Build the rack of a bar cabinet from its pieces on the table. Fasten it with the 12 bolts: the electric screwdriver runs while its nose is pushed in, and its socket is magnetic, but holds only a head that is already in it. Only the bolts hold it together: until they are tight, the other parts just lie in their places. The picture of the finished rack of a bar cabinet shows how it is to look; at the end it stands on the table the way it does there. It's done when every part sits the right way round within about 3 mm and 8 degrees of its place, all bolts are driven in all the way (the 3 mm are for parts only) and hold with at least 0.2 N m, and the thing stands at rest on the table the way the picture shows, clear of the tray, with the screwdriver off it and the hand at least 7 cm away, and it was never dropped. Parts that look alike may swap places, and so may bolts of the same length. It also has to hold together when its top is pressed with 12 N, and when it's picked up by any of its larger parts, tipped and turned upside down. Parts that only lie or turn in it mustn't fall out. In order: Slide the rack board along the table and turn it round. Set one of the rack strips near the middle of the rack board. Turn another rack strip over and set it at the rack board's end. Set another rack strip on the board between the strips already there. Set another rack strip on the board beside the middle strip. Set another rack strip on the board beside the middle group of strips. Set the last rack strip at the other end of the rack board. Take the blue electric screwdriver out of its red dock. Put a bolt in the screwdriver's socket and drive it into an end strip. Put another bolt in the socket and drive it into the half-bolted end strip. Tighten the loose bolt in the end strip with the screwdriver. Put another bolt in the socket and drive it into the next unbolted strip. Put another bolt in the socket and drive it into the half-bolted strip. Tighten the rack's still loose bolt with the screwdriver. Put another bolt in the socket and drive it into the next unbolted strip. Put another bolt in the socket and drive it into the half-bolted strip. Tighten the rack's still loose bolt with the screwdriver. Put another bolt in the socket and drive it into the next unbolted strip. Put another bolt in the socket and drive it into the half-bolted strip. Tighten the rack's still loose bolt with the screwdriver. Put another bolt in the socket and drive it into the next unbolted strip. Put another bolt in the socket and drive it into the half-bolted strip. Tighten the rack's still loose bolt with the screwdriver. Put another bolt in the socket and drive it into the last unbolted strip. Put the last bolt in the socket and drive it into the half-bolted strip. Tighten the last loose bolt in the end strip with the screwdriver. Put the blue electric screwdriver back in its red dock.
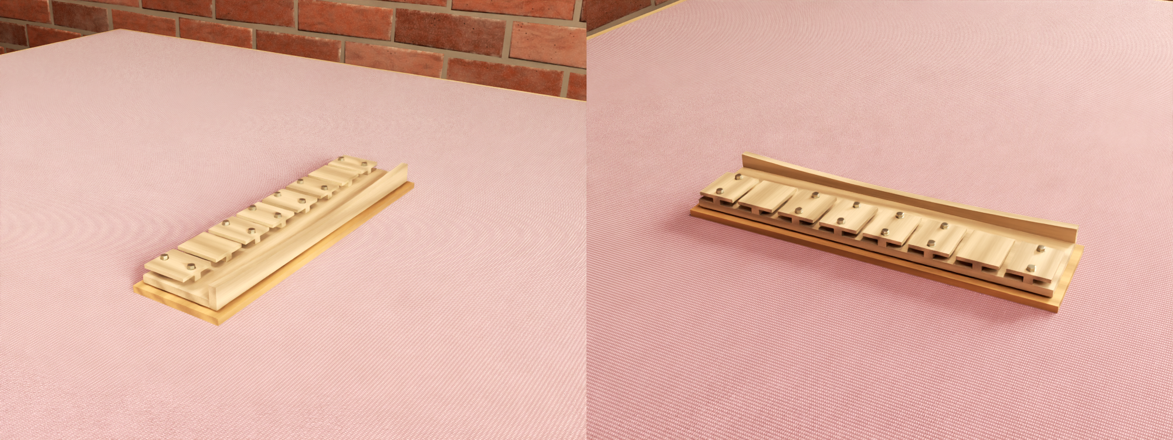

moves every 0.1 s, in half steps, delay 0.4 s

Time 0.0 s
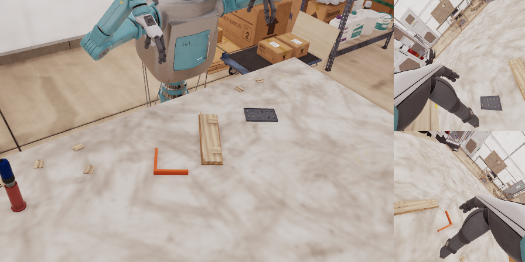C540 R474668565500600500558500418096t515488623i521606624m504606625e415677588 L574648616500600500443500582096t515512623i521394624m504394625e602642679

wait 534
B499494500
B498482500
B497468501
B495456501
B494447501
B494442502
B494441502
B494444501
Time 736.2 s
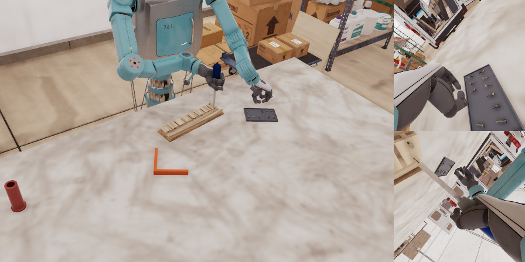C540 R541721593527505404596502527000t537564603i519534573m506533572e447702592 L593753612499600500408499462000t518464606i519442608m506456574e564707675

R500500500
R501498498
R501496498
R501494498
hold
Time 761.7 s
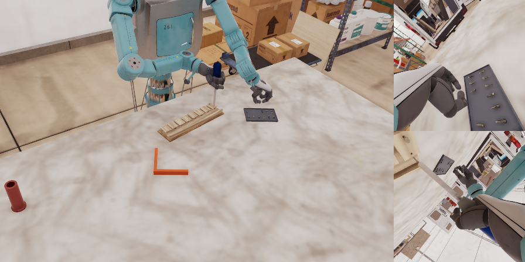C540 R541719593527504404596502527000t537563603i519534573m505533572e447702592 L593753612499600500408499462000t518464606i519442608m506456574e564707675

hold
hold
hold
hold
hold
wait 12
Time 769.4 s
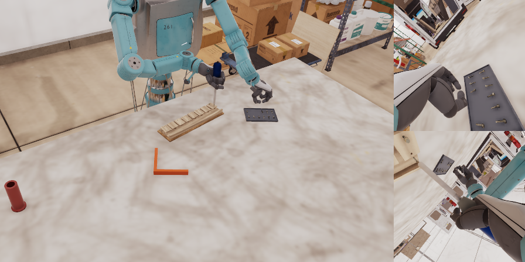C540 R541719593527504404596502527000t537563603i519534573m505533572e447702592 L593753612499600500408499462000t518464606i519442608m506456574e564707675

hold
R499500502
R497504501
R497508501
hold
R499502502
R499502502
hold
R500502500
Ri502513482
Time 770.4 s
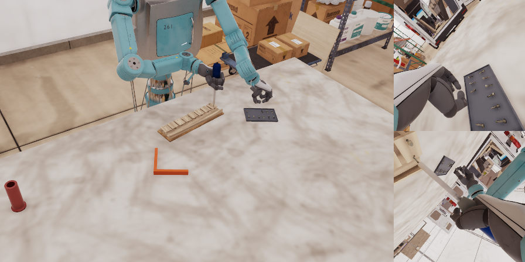C540 R541720593527504404596502527000t537563603i519534573m505533572e447702592 L593753612499600500408499462000t518464606i519442608m506456574e564707675

R500502500
R500504500
hold
hold
hold
hold
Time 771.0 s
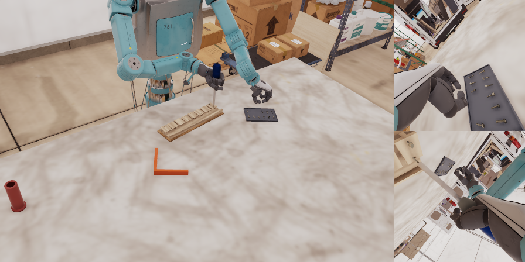C540 R541721593527505404596502527000t537564603i519534573m505533572e447702593 L593753612499600500408499462000t518464606i519442608m506456574e564707675

hold
hold
hold
hold
hold
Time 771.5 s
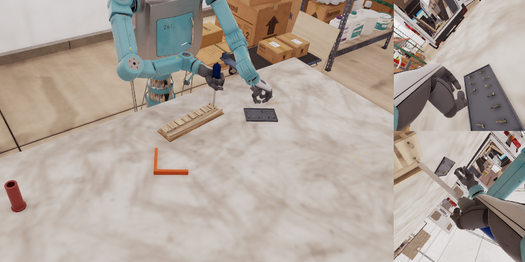C540 R541721593527505404596502527000t537564603i519534573m505533572e447702593 L593753612499600500408499462000t518464606i519442608m506456574e564707675

hold
R500500500
R500496500
R501492498
R501492498
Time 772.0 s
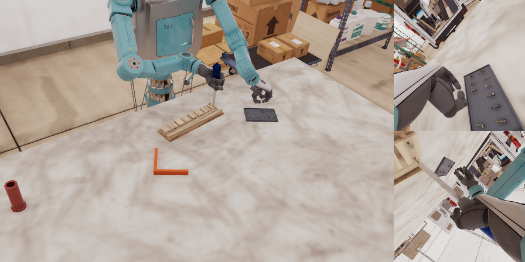C540 R541721593527505404596502527000t537564603i519534573m505533572e447703593 L593753612499600500408499462000t518464606i519442608m506456574e564707675

hold
R500496500i503513482
R500498500
R498500499
R497502501
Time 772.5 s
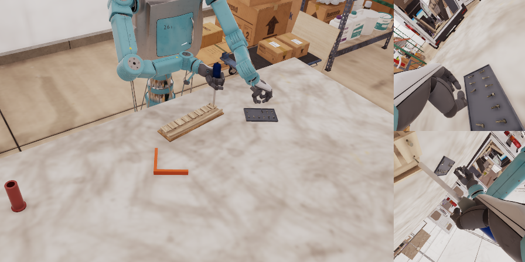C540 R541720593527505404596502527000t537564603i519534573m505533572e447702592 L593753612499600500408499462000t518464606i519442608m506456574e564707675

R499504502
R500502500
R500500500
R500500500
R500502500
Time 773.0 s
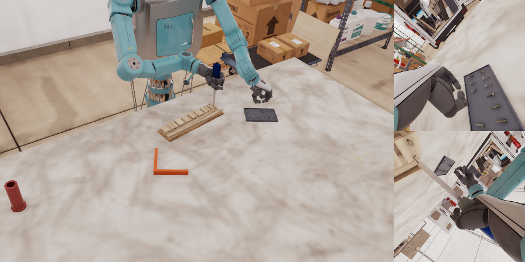C540 R541720593527504404596502527000t537563603i519534573m505533572e446702592 L593753612499600500408499462000t518464606i519442608m506456574e564707675

hold
hold
hold
hold
hold
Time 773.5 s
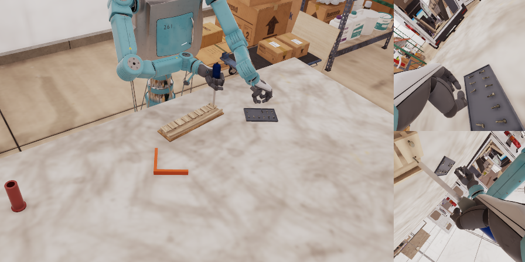C540 R541721593527504404596502527000t537563603i519534573m505533572e446703593 L593753612499600500408499462000t518464606i519442608m506456574e564707675

hold
Rm501511484
hold
hold
hold
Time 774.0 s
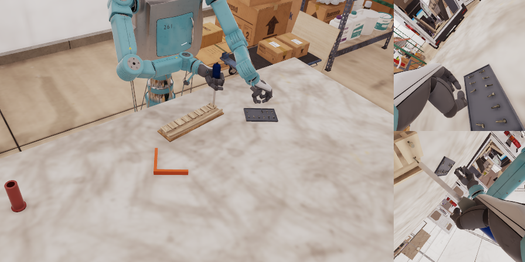C540 R541721593527505404596502527000t537563603i519534573m505533572e446703593 L593753612499600500408499462000t518464606i519442608m506456574e564707675

hold
hold
R502496501m500511484
R502494501
R502492501e506492497
R500492500
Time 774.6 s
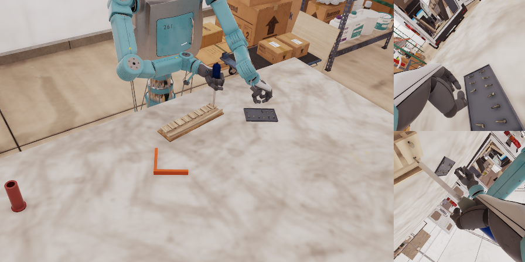C540 R541721593527505404596502527000t537563603i519534573m506533572e446703593 L593753612499600500408499462000t518464606i519442608m506456574e564707675

hold
R500500500
hold
R502502501
R500502500
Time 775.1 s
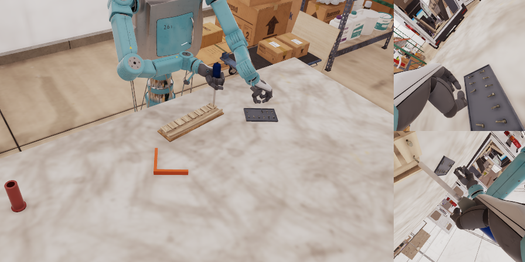C540 R541720593527505404596502527000t537563603i520534573m506533572e447702592 L593753612499600500408499462000t518464606i519442608m506456574e564707675

R500502500
hold
Rm499511484
R500502500
hold
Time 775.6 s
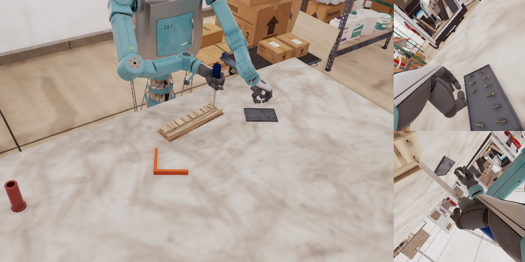C540 R541720593527504404596502527000t537563603i520534573m506533572e447702592 L593753612499600500408499462000t518464606i519442608m506456574e564707675

R500504500
hold
R500502500m500511484
hold
hold
hold
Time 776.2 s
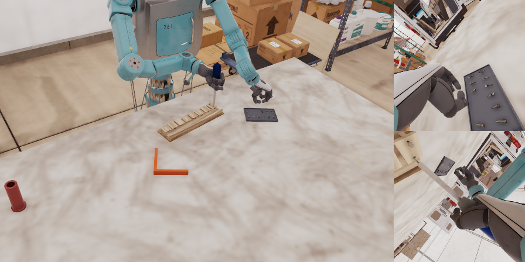C540 R541721593527505404596502527000t537563603i519534573m505533572e447702592 L593753612499600500408499462000t518464606i519442608m506456574e564707675

Rm501511484
hold
hold
hold
R500500500
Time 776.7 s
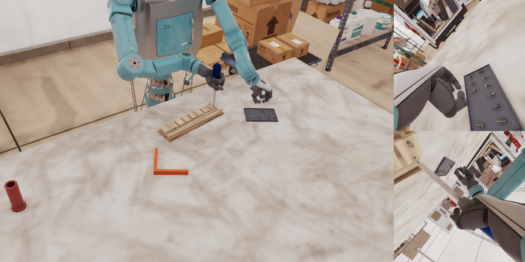C540 R541721593527505404596502527000t537563603i519534573m505533572e447702592 L593753612499600500408499462000t518464606i519442608m506456574e564707675

R500496500
R500494500
R501490498
R500488500
R500490500
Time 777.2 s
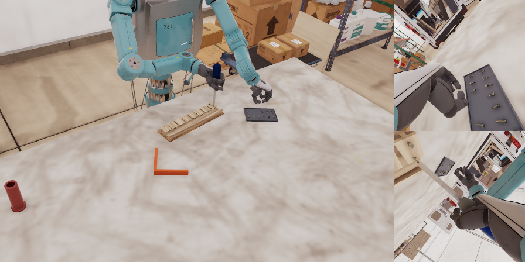C540 R541721593527505404596502527000t537563603i519534573m506533572e447702592 L593753612499600500408499462000t518464606i519442608m506456574e564707675

R500494500
R500496500m500511484
hold
hold
hold
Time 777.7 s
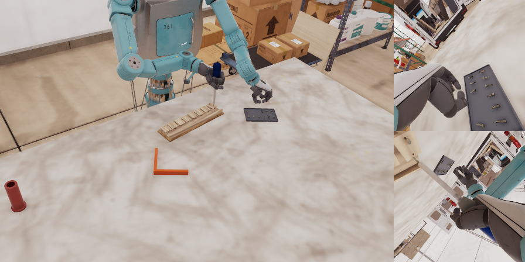C540 R541719593527504404596502527000t537563603i520534573m506533572e447701592 L593753612499600500408499462000t518464606i519442608m506456574e564707675

hold
hold
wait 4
Rm499511484
hold
hold
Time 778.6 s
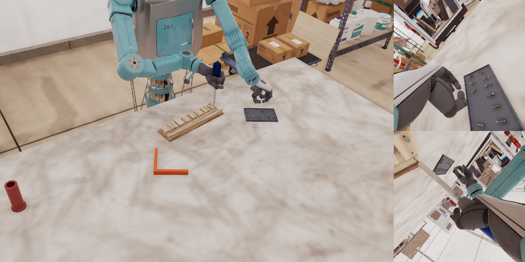C540 R541719593527504404596502527000t537563603i519534573m505533572e447701592 L593753612499600500408499462000t518464606i519442608m506456574e564707675

Ri502513482
hold
Rm500511484
hold
hold
hold
Rm501511484
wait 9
Rm500511484
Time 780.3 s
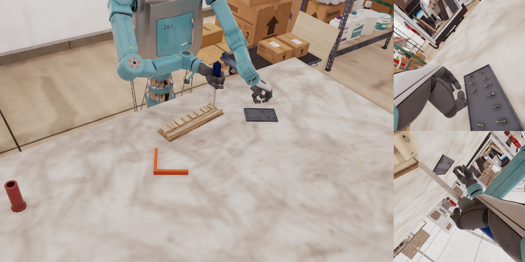C540 R541719593527504404596502527000t537563603i519534573m506533572e447701592 L593753612499600500408499462000t518464606i519442608m506456574e564707675

hold
hold
hold
hold
hold
hold
Ri503513483
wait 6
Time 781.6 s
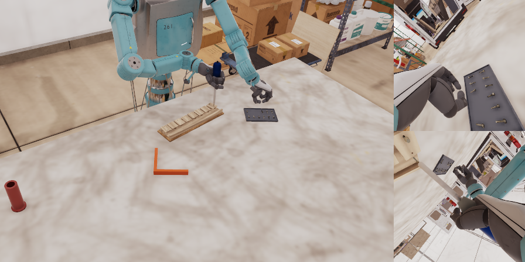C540 R541719593527504404596502527000t537563603i519534573m506533572e447701592 L593753612499600500408499462000t518464606i519442608m506456574e564707675

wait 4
Ri503512482
hold
hold
Rm499511484
hold
hold
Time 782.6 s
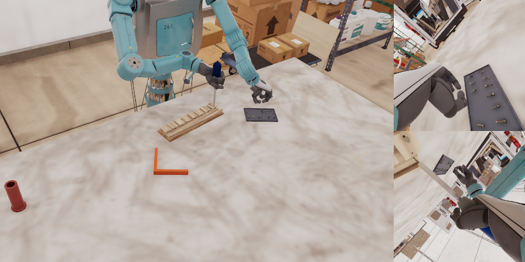C540 R541719593527504404596502527000t537563603i520534573m506533572e447701592 L593753612499600500408499462000t518464606i519442608m506456574e564707675

hold
Ri502513482
hold
Rm500511484
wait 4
Rm501511484
hold
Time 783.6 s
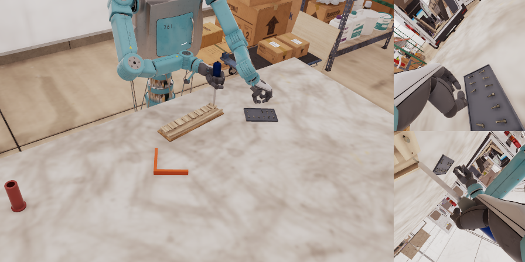C540 R541719593527504404596502527000t537563603i519534573m505533572e447701592 L593753612499600500408499462000t518464606i519442608m506456574e564707675

hold
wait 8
Rm500511484
hold
hold
hold
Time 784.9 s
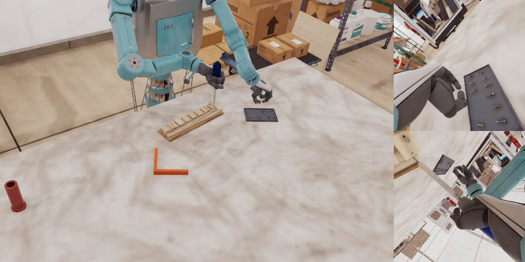C540 R541719593527504404596502527000t537563603i519534573m506533572e447701592 L593753612499600500408499462000t518464606i519442608m506456574e564707675

hold
Ri503512482
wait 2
R499498502
R500500504
R501500507
R500500509
R501500510m499511483
R500500509
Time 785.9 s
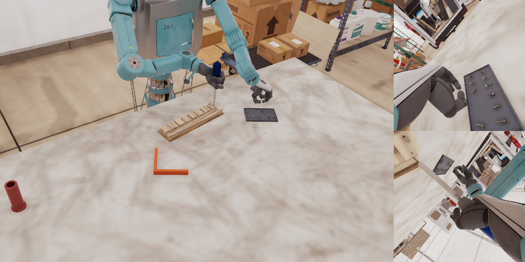C540 R541719593527504404596502527000t537563603i520534573m506533572e447701592 L593753612499600500408499462000t518464606i519442608m506456574e564707675

R501500507
Rm500511484
hold
hold
hold
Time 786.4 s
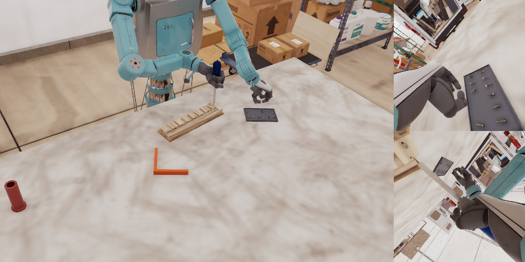C540 R541719595527504404596502527000t537563603i520534573m505533572e448702593 L593753612499600500408499462000t518464606i519442608m506456574e564707675

hold
hold
Ri502513482
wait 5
Rm501511484
hold
hold
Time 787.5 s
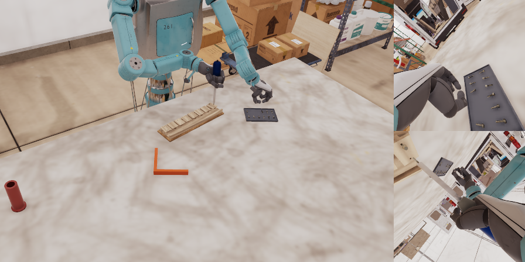C540 R541719595527504404596502527000t537563603i519534573m505533572e448703593 L593753612499600500408499462000t518464606i519442608m506456574e564707675

hold
hold
hold
hold
hold
Rm500511485
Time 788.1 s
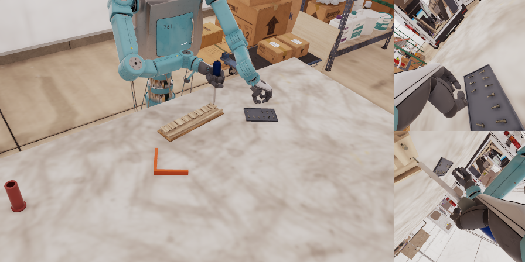C540 R541719595527504404596502527000t537563603i519534573m506533572e448703593 L593753612499600500408499462000t518464606i519442608m506456574e564707675

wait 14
Rm499511485
hold
hold
hold
hold
Rm500511485
Ri503513482
hold
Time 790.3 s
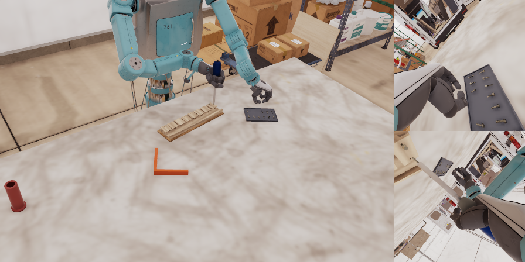C540 R541719595527504404596502527000t537563603i519534573m505533572e448703593 L593753612499600500408499462000t518464606i519442608m506456574e564707675

Rm501511484
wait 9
Rm500511484
hold
hold
hold
hold
hold
hold
hold
hold
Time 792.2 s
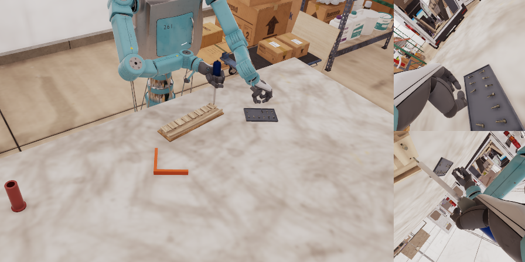C540 R541719595527504404596502527000t537563603i520534573m506533572e448703593 L593753612499600500408499462000t518464606i519442608m506456574e564707675

Rm499511484
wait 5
Rm500511484
hold
hold
hold
hold
Rm501511484
hold
hold
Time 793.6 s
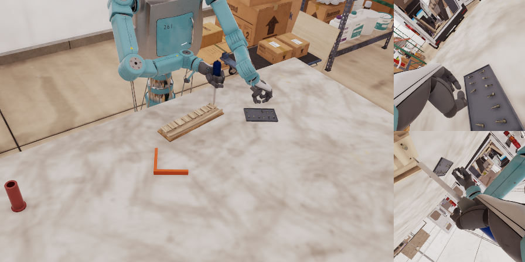C540 R541719595527504404596502527000t537563603i520534573m505533572e448703593 L593753612499600500408499462000t518464606i519442608m506456574e564707675

hold
hold
hold
Ri502513482m500511484
hold
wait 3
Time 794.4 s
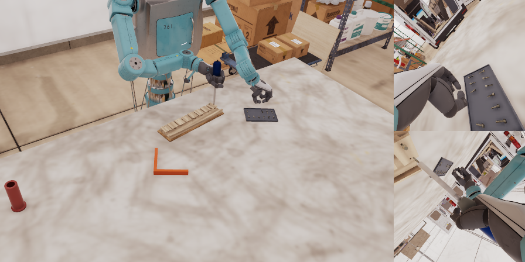C540 R541719595527504404596502527000t537563603i519534573m506533572e448703593 L593753612499600500408499462000t518464606i519442608m506456574e564707675

hold
hold
hold
hold
hold
hold
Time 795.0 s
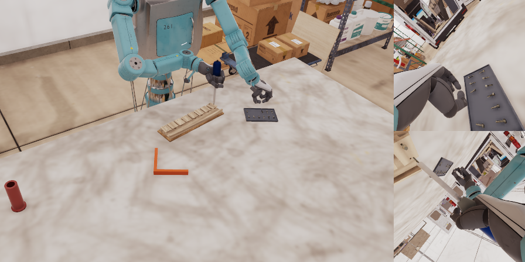C540 R541719595527504404596502527000t537563603i519534573m506533572e448703593 L593753612499600500408499462000t518464606i519442608m506456574e564707675

hold
hold
hold
Rm499511484
hold
hold
hold
Rm500511484
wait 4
Rm501511484
hold
hold
hold
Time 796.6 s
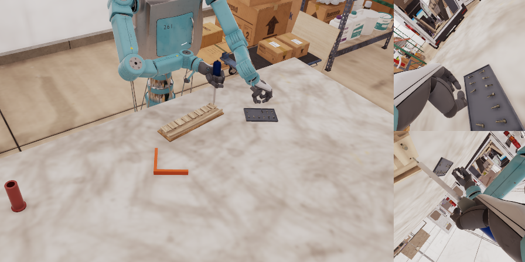C540 R541719595527504404596502527000t537563603i519534573m505533572e448703593 L593753612499600500408499462000t518464606i519442608m506456574e564707675

hold
hold
Ri503513482
hold
hold
Rm500511484
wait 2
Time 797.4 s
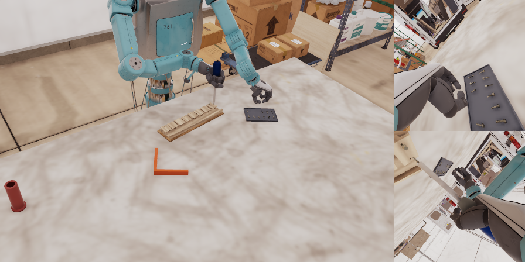C540 R541719595527504404596502527000t537563603i520534573m506533572e448703593 L593753612499600500408499462000t518464606i519442608m506456574e564707675

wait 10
Rm499511484
hold
hold
Rm500511484
hold
hold
hold
hold
hold
hold
hold
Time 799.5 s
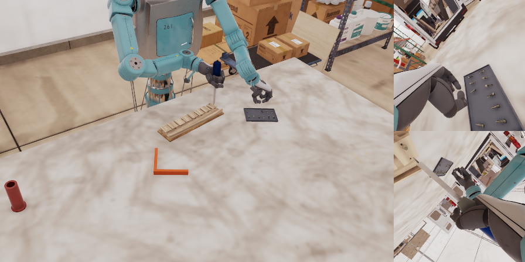C540 R541719595527504404596502527000t537563603i520534573m505533572e448703593 L593753612499600500408499462000t518464606i519442608m506456574e564707675

hold
hold
hold
Rm501511484
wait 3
Rm500511484
Ri502513483
hold
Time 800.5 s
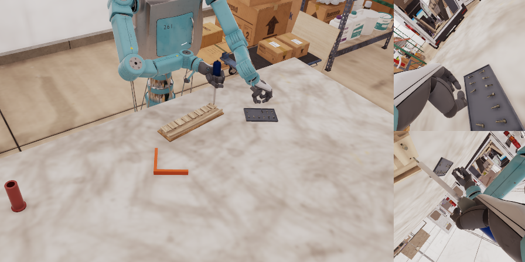C540 R541719595527504404596502527000t537563603i520534573m506533572e448703593 L593753612499600500408499462000t518464606i519442608m506456574e564707675

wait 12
Rm499511484
hold
Ri502512482
hold
Rm500511484
hold
hold
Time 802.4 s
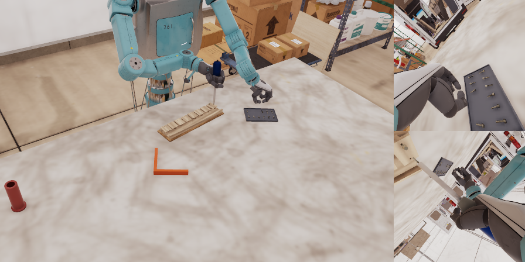C540 R541719595527504404596502527000t537563603i519534573m505533572e448703593 L593753612499600500408499462000t518464606i519442608m506456574e564707675

hold
hold
Rm501511484
hold
hold
Ri503512482
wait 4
Rm500511484
hold
hold
hold
